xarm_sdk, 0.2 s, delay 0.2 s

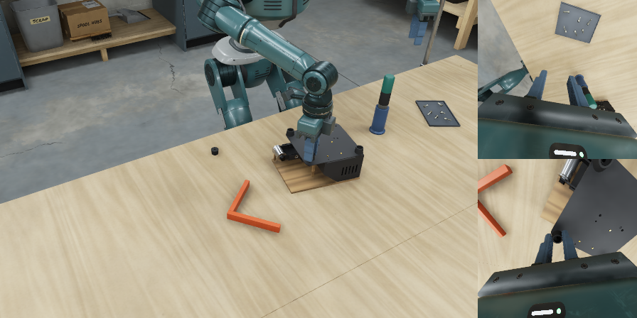R 598 -253 112, 0 0 -100, -49 87 0, 20. L 433 253 242, 1 0 -100, 86 -50 0, 40. Base. Camera 1260 -852 794, -67 40 -63, 51 86 0
right.set_servo_cartesian([598.5, -253.4, 112.3, -180.0, 0.0, -150.5])
right.set_gripper_position(151)
left.set_servo_cartesian([432.5, 252.6, 241.9, 179.9, -0.4, 59.7])
left.set_gripper_position(313)
base.move(0.0, 0.0, 0.0)

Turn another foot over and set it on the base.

right.set_servo_cartesian([598.8, -252.6, 101.9, -180.0, 0.1, -150.5])
right.set_gripper_position(2)
left.set_servo_cartesian([432.8, 252.6, 242.0, 179.9, -0.4, 59.7])
base.move(0.0, -0.2, 0.0)
